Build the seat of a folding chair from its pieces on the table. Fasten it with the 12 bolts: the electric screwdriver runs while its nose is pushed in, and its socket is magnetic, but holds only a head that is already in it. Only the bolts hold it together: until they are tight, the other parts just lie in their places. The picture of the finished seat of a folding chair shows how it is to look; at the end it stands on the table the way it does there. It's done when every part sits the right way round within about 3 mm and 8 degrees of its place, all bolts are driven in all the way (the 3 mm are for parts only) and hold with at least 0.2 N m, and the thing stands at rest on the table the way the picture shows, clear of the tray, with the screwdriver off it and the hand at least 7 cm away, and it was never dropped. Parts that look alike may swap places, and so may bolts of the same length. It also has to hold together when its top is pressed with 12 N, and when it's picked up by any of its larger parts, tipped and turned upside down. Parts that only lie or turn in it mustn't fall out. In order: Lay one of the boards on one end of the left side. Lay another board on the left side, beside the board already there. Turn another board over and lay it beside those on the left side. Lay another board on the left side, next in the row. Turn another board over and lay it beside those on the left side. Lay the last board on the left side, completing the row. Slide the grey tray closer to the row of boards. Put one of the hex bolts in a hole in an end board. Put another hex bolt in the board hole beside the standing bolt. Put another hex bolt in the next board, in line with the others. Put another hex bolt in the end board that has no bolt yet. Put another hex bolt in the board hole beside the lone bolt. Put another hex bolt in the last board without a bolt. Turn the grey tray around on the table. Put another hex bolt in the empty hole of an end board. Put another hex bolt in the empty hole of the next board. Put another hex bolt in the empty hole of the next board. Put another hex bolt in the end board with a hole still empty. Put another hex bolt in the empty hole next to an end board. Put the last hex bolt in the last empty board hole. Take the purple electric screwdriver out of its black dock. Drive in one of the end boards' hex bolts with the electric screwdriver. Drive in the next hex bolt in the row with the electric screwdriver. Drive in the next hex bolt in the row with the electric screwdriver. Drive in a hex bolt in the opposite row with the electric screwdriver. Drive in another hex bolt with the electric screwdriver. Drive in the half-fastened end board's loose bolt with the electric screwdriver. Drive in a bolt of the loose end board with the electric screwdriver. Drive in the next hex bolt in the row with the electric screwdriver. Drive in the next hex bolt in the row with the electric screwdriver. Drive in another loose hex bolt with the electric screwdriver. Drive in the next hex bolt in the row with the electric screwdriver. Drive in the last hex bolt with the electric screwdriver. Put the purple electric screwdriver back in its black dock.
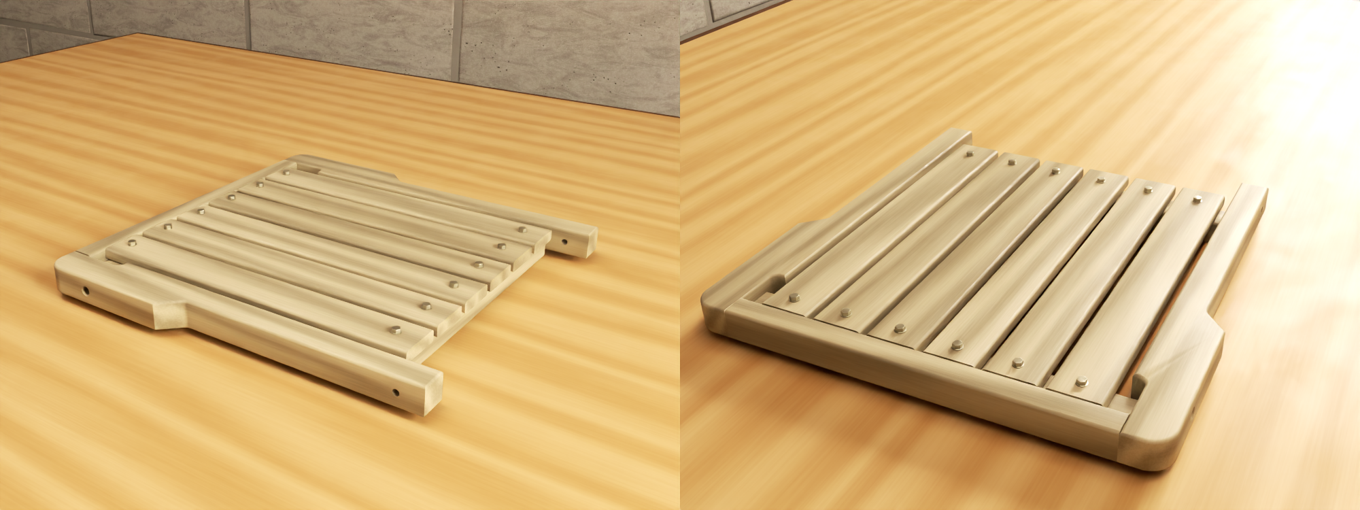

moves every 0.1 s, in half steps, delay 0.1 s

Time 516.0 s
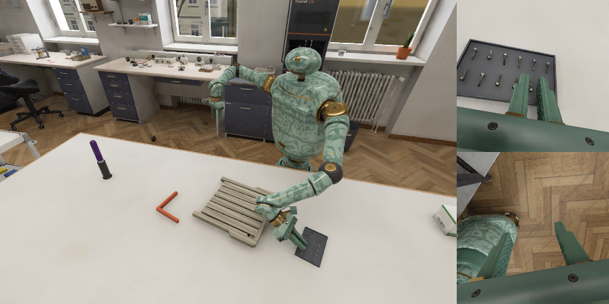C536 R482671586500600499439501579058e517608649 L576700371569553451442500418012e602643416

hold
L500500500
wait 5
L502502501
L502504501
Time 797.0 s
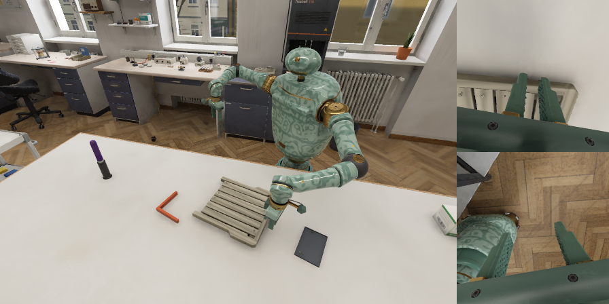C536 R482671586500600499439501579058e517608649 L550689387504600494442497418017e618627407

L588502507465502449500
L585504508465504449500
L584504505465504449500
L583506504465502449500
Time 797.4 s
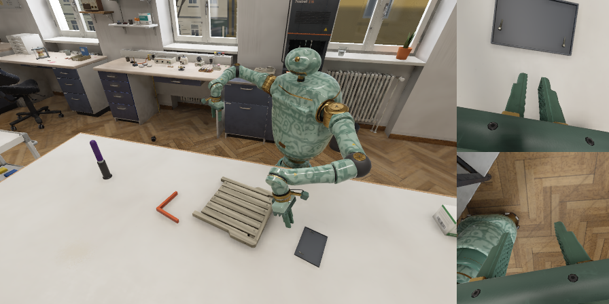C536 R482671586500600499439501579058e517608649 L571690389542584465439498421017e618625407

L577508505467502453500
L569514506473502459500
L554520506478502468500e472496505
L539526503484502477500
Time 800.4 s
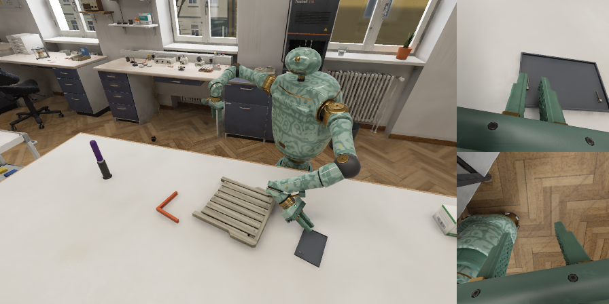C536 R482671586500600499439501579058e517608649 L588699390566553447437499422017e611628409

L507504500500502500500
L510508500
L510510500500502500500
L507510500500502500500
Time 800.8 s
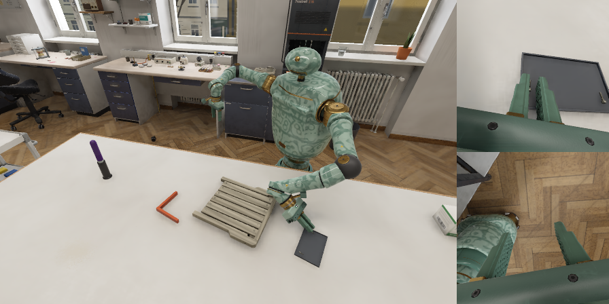C536 R482671586500600499439501579058e518608649 L590700390565553446436499423011e612629409

L504508501500502500500
L501506498
L499502494
L498498496
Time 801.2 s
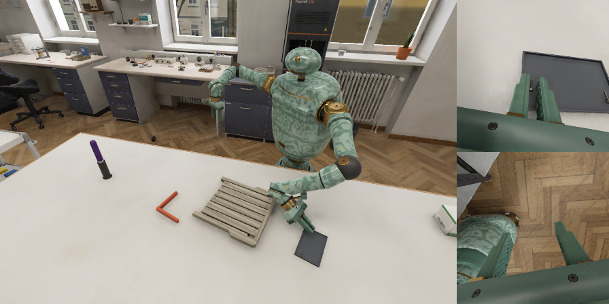C536 R482671586500600499439501579058e518608649 L590701389565553445436499423011e612630409

L496500495
L496500495
L496498495
L495498494
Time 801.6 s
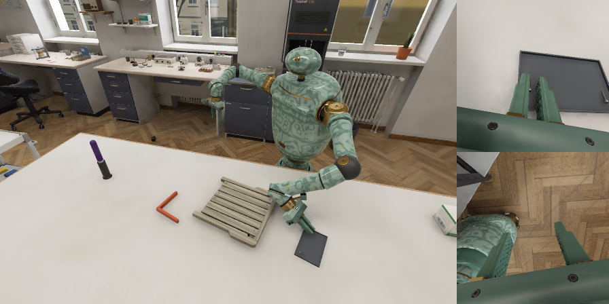C536 R482671586500600499439501579058e518608649 L589701388565553445436500423011e612631409

L496498495
L498498496
L498496499
L502492501
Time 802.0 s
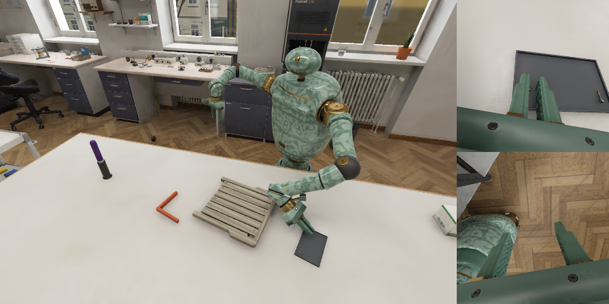C536 R482671586500600499439501579058e518608649 L588701387565553445436500423011e612631409

L503488502
L504488505500490500519
L504490508500466500500
L501492508500458500500
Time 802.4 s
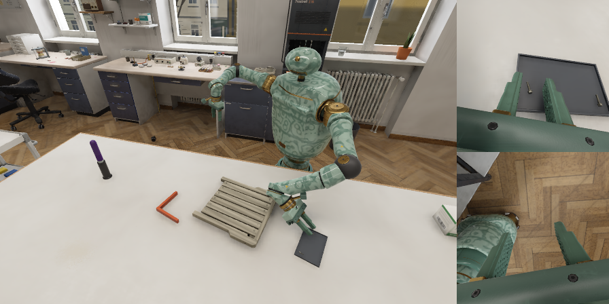C536 R482671586500600499439501579058e518608649 L589699388572553456448499415030e610629409

L499494504500474500500
hold
hold
hold
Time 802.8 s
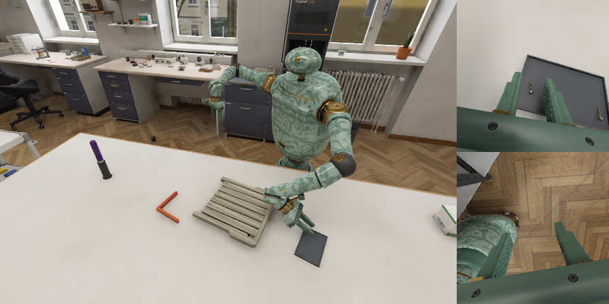C536 R482671586500600499439501579058e517608649 L589698389575553461454499411030e607628410

hold
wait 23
L502500501500500500484
hold
hold
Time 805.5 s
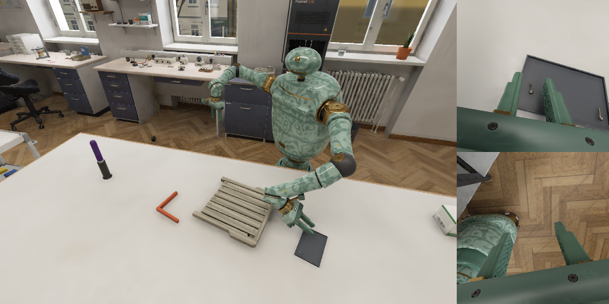C536 R482671586500600499439501579058e517608649 L589698389575553461454499411014e607628410

hold
L500500500500498500500
L500502500500494500500
L500506500500488500500
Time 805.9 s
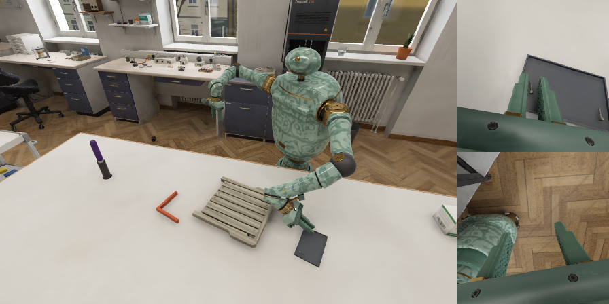C536 R482671586500600499439501579058e518608649 L589699389576553463457499410014e607628410

L498510499500480500503
L497512500500476500500
L498510499500480500495
L501510498500488500500
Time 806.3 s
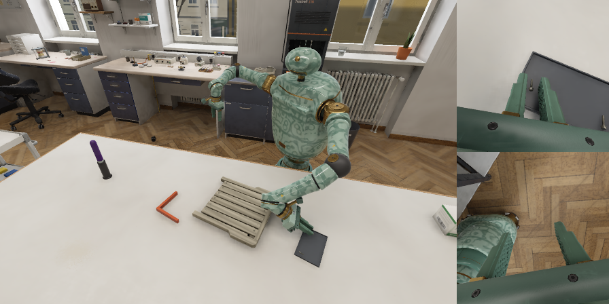C536 R482671586500600499439501579058e518608649 L589701388581553475471500404012e603630412

L503508500
L502504501
hold
L500500500499500502488
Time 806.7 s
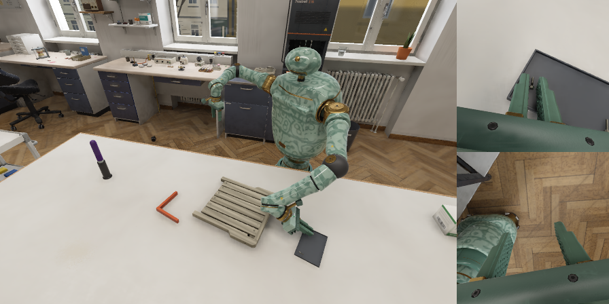C536 R482671586500600499439501579058e518608649 L589702389582553476472500404012e602631412

hold
hold
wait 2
L500496500
L500490500
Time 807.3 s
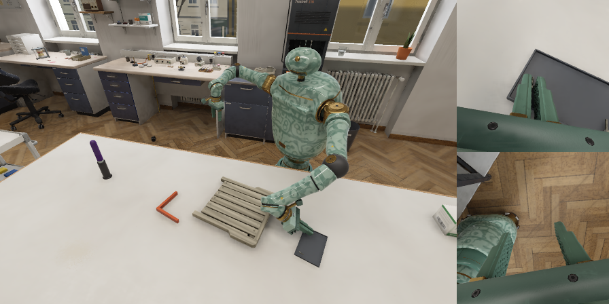C536 R482671586500600499439501579058e517608649 L589702389581553476472499404006e602631412

L500480500502500501500
L496472499502500504500
L486468502504500512500
L475470504507500522500
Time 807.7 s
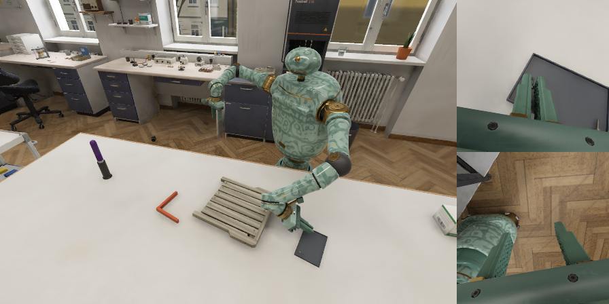C536 R482671586500600499439501579058e517608649 L586696389577559477472499404006e605627410

L459476506510500531500
L447484507513500541500
L435486509513500551500
L429486511516500557500
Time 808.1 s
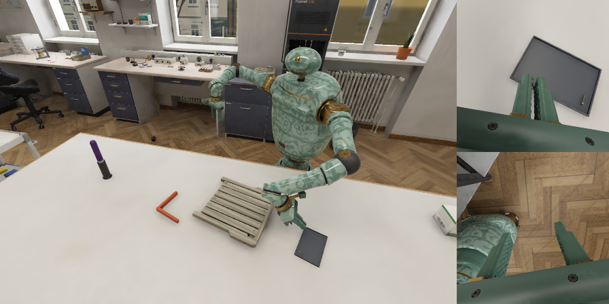C536 R482671586500600499439501579058e517608649 L576693390559579482472499404006e611623408

L422486514518500559500
L418486513518500559500
L416486512517500560500
L417486511518500561500
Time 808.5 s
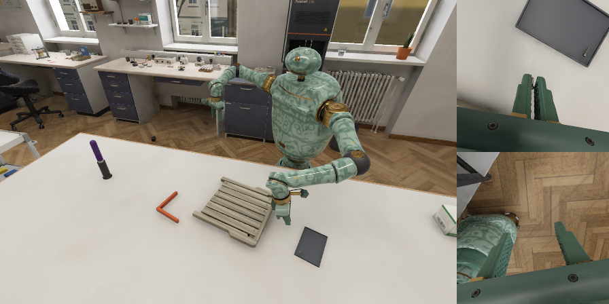C536 R482671586500600499439501579058e517608649 L559690393520598494472500404006e618623407

L417482511518500561500
L417482511518500559500
L428488509514500554500
L439498507512498545500
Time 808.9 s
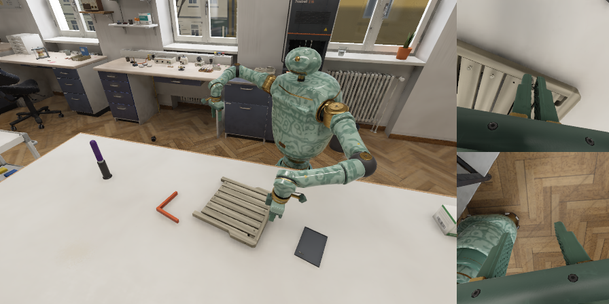C536 R482671586500600499439501579058e518608649 L540687395475597507472500404006e624626407

L456510504509498536500
L469520503507500525500
L482526502504500515500
L492528501
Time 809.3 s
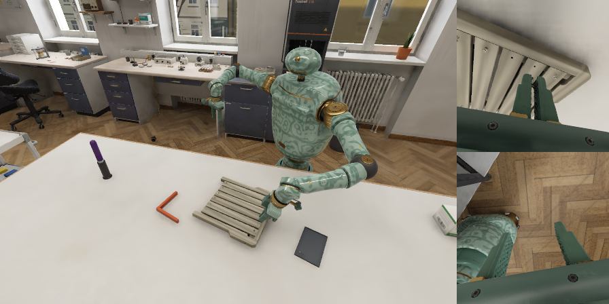C536 R482671586500600499439501579058e518608649 L534690395461591511472500404006e625629407

L500520500
L503512500
L503506500
hold
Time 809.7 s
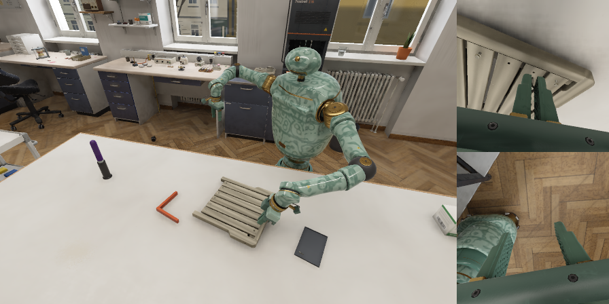C536 R482671586500600499439501579058e518608649 L534694395460591511473500404006e625631408

hold
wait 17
L502502501
L502504501
L502506501
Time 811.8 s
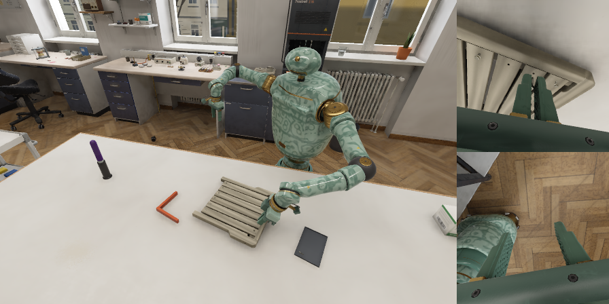C536 R482671586500600499439501579058e517608649 L534694395460591511472500404006e625631408

L500508500
L500508500
L500508500
L501508498
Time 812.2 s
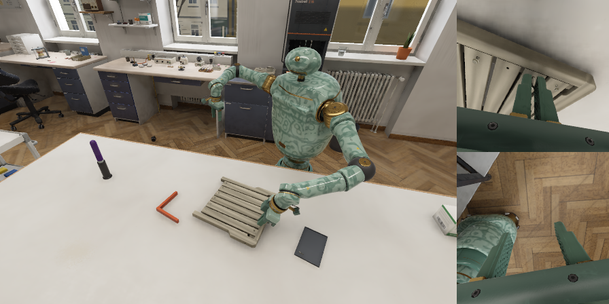C536 R482671586500600499439501579058e518608649 L534696395460591511472500404006e625632408

L501506498
L501502498
hold
hold
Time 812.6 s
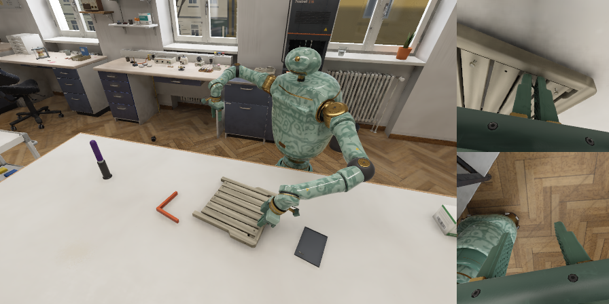C536 R482671586500600499439501579058e518608649 L534697395460591511472500404006e625632408

hold
hold
hold
hold
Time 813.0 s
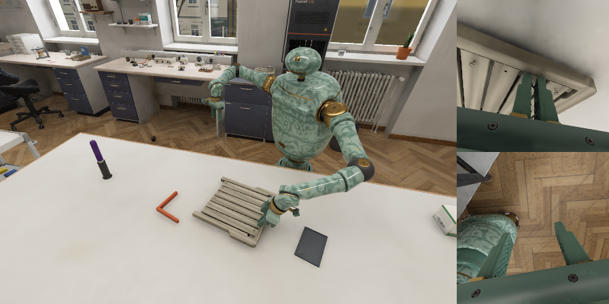C536 R482671586500600499439501579058e518608649 L534697395460591511472500404006e625632408

hold
hold
hold
hold
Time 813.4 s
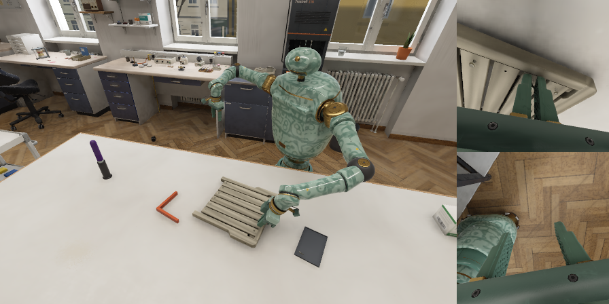C536 R482671586500600499439501579058e518608649 L534697395460591511472500404006e625632408

hold
hold
hold
hold
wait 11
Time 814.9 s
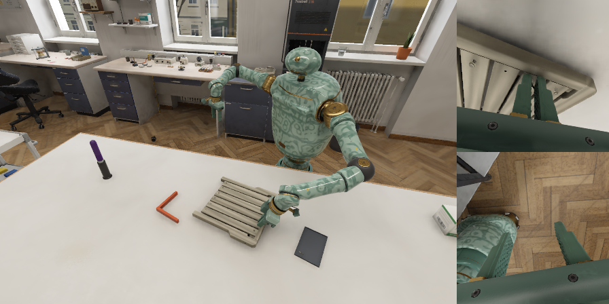C536 R482671586500600499439501579058e518608649 L534697395460591511472500404006e625632408

hold
hold
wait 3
L502500501500500500514
L502500501500500500509
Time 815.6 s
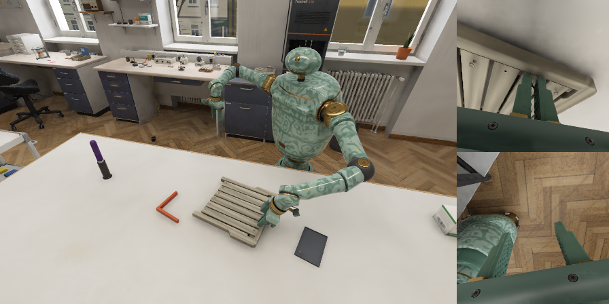C536 R482671586500600499439501579058e517608649 L534697395460591511472500404018e625632408

hold
L500498500
L500496500
L500492500
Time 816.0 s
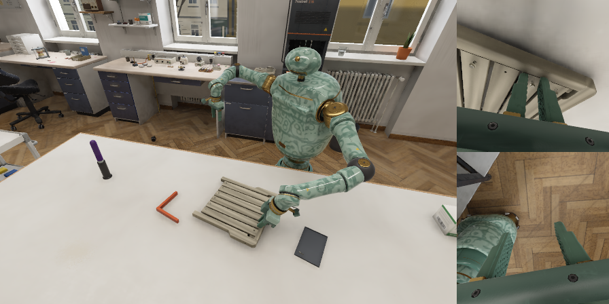C536 R482671586500600499439501579058e517608649 L534697395460591511472500404015e625632408

L500484500
L502476501e501484496
L507472497497502493505
L514470490493502485500
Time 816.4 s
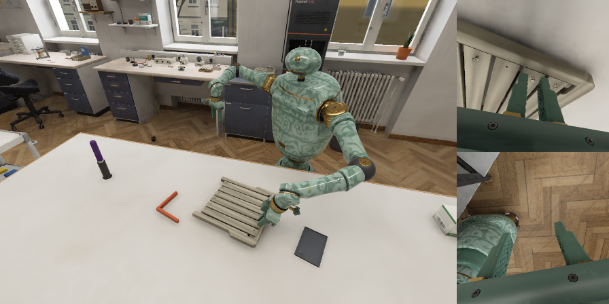C536 R482671586500600499439501579058e517608649 L535693395462592511472499404017e625629407

L524474483490504476500
L536482476486506468497
L548490470481508457500
L556498461477508450500
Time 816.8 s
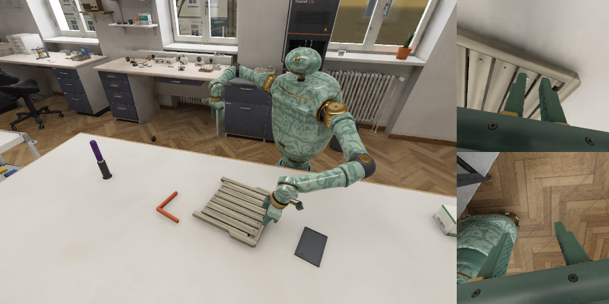C536 R482671586500600499439501579058e517608649 L542689390484599502468496405017e621626407

L560504459476510444500
L561504457476510444500
L560502456474510443500
L558502455474508443500
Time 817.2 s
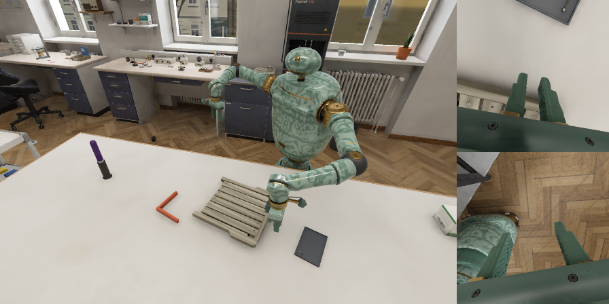C536 R482671586500600499439501579058e517608649 L555689380523596484459494409017e611624408

L556504454474510443500
L556504454474510443500
L552506456474510446500
L546508462477508450500
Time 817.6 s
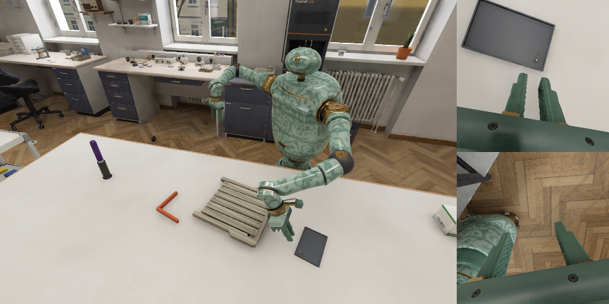C536 R482671586500600499439501579058e517608649 L566690371556575465451496413017e601627411

L539514469481508457500
L530522477486506468500
L520528485490504479500
L510530492495502489500
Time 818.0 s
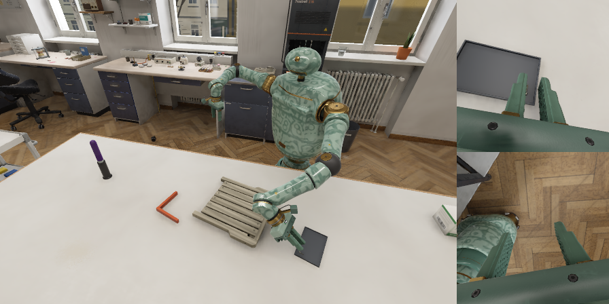C536 R482671586500600499439501579058e517608649 L572694366570556456447499415017e594634416

L502526497498502496500
L500518500
L502510501
hold
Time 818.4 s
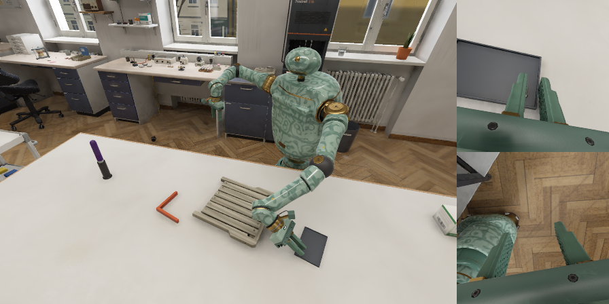C536 R482671586500600499439501579058e518608649 L573699365572553455446500416017e592637418

L500500500
hold
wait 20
L502500501500500500494
L500502503500502500500
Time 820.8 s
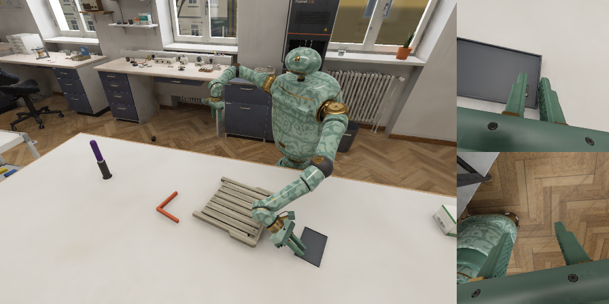C536 R482671586500600499439501579058e517608649 L573699365571553454446500416011e592637418

L498504506500504500500
L497508508500506500500
L497510508500508500500
L498508506
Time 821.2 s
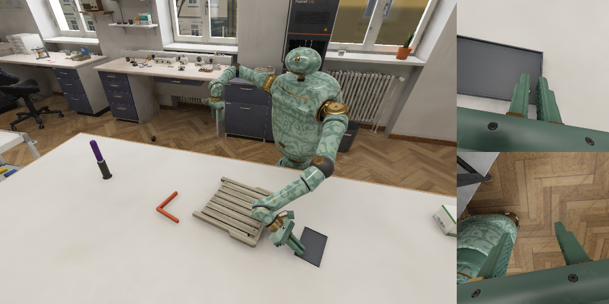C536 R482671586500600499439501579058e517608649 L572701367569553451443500418011e593637417

L500504503500502500503
L502502501500506500500
L502500501500510500496
L503502502499508502500
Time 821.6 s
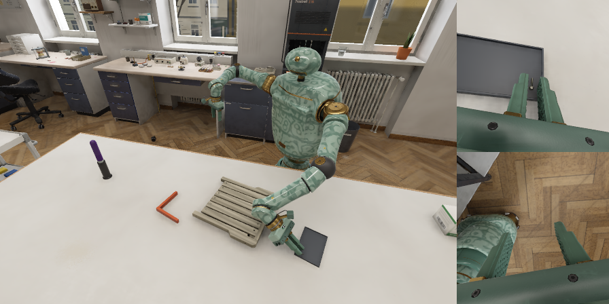C536 R482671586500600499439501579058e517608649 L572701367567553448439500421010e595637416

L502504501
L502504501
L500504500
hold
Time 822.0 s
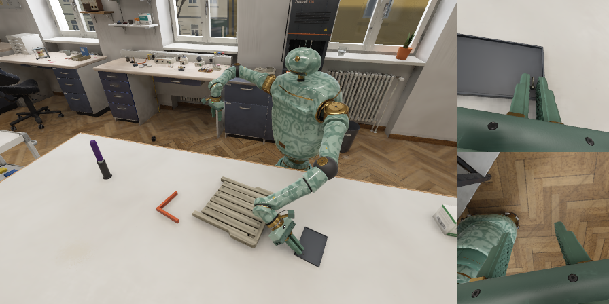C536 R482671586500600499439501579058e517608649 L572702367566553447438499422010e596637416

L502500501500500500490
hold
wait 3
L501496498
L500492500
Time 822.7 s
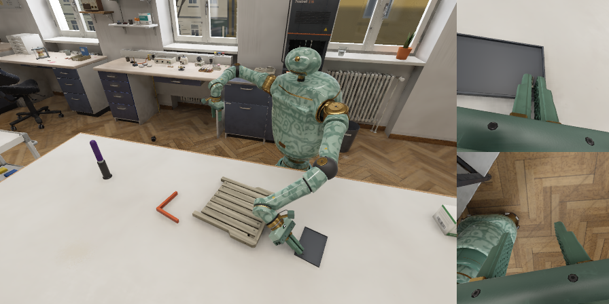C536 R482671586500600499439501579058e517608649 L572702367566553447438499422006e596637416

L500482500e502484494
L499474502502500501500
L494470505507500507500
L486470512511500515500
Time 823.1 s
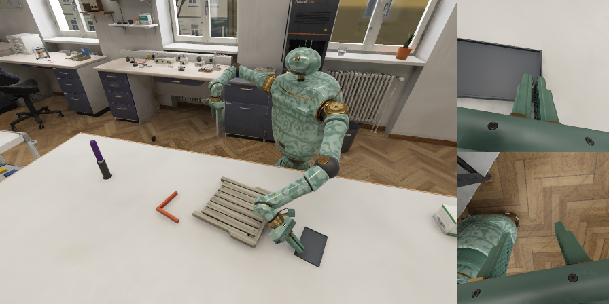C536 R482671586500600499439501579058e517608649 L572698367565555447437500422006e598633414

L478472524520500524500
L469476534526498533500
L462484544531498539500
L457488551535500544500
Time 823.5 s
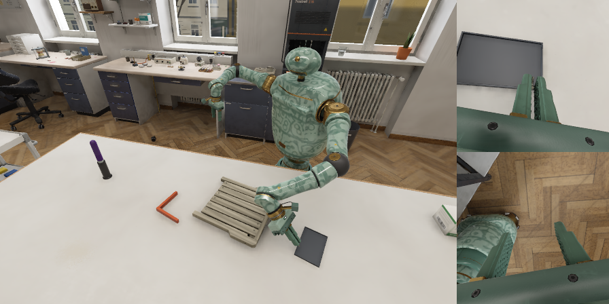C536 R482671586500600499439501579058e517608649 L566693373552574457438499422006e605627410

L453488553538500546500
L450486555539500549500
L448486557539500549500
L448486557539500549500
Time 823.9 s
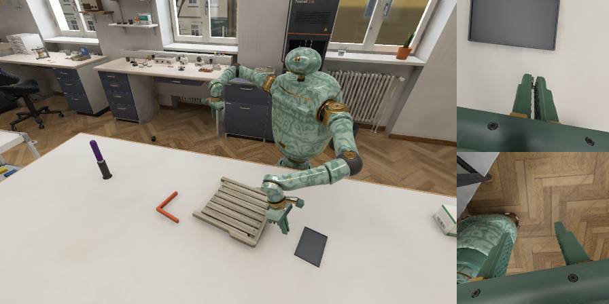C536 R482671586500600499439501579058e517608649 L556690384523595481438499422006e615624408

L451486556542500549500
L452486555540500547500
L456488550537500545500
L460492543530500541500
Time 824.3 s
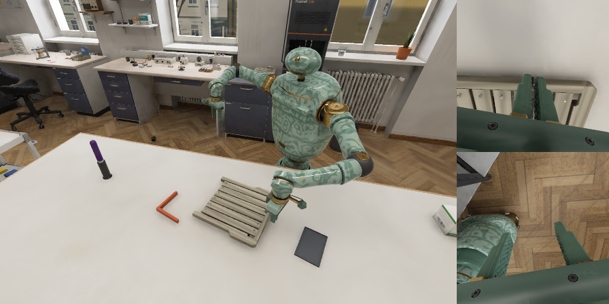C536 R482671586500600499439501579058e518608649 L544688397485598512438500422006e623626407

L469504534524498532500
L477514526518498523500
L484522516511500515500
L493526507
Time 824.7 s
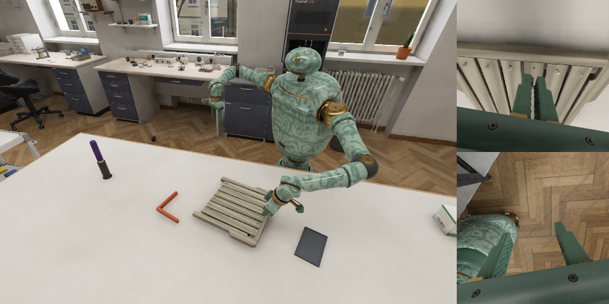C536 R482671586500600499439501579058e518608649 L539689403469592524438500421006e626629407

L496522502
L499516502
hold
hold
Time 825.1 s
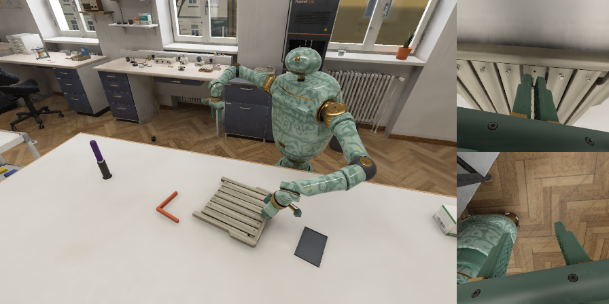C536 R482671586500600499439501579058e518608649 L538694403467591525438500422006e626631408

hold
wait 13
L501500498
L501502498
L501504498e498494499
